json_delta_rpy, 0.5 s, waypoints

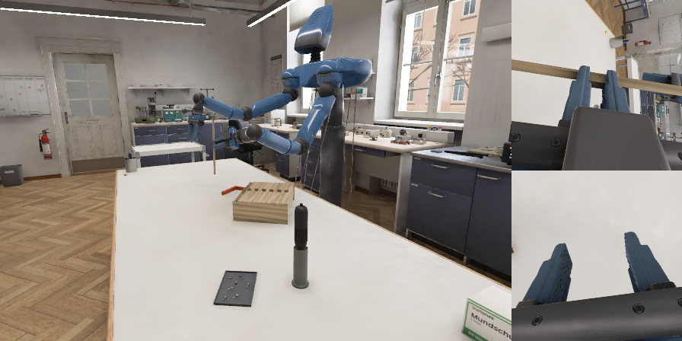R 778 -154 298, 23 11 -97, 51 -86 2, 58. L 740 193 288, 65 -70 -29, -17 -51 84, 17. Base. Camera 1144 1652 501, -38 -90 -23, -92 39 -2

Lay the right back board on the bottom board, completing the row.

{"right": {"position": {"x": -0.2, "y": 0.0, "z": -0.3}, "rotation": {"roll": -0.1, "pitch": -0.1, "yaw": 0.1}}, "left": {"position": {"x": -24.3, "y": 99.7, "z": -44.1}, "rotation": {"roll": 36.4, "pitch": -2.1, "yaw": -3.8}, "grip": 0.00}, "base": {"forward": 0.0, "left": 0.1, "turn_left": 0.0}}
